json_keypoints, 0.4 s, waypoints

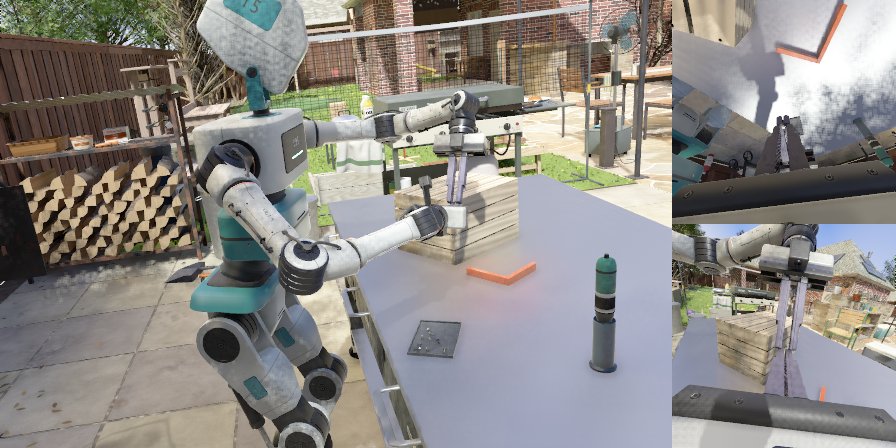R 527 47 970, 26 95 -17, 97 -26 0, 2. L 528 53 996, -14 -51 -85, 97 -26 0, 12. Base. Camera 546 -1351 1380, -22 93 -29, 97 20 -11
{"right": {"points": [496.4, -67.3, 990.3, 516.7, 49.8, 970.4, 537.6, 44.2, 970.4]}, "left": {"points": [544.8, 114.6, 1098.0, 543.7, 48.8, 996.5, 513.0, 56.9, 996.5]}, "base": [0.0, 0.0, 0.000]}

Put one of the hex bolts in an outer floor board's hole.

{"right": {"points": [495.7, -66.7, 990.2, 516.8, 50.2, 970.5, 536.1, 45.0, 970.5]}, "left": {"points": [544.9, 112.3, 1094.6, 543.9, 46.5, 993.0, 513.1, 54.6, 993.1]}}
